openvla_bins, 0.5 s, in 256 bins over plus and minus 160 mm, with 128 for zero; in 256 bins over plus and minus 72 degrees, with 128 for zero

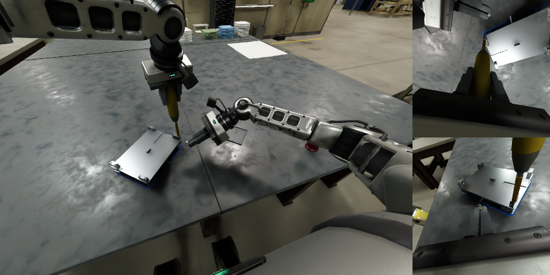R -52 18 498, -84 53 15, -32 -69 65, 2. L -108 -119 442, -15 45 88, -88 35 -33, 34. Base. Head -18 47. Camera 460, 0 -68 -73

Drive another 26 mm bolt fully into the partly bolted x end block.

128 128 128 128 128 128 0 128 128 128 128 128 128 0 128 128 128 128 128
